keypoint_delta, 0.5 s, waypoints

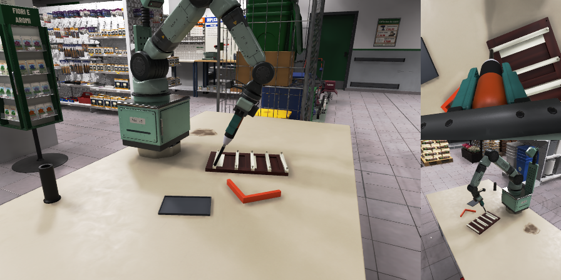R 78 278 953, -44 89 8, 29 6 95, 36. Camera 450, 0 32 95, 100 0 0

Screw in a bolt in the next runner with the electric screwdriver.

R471456504578527523558520457
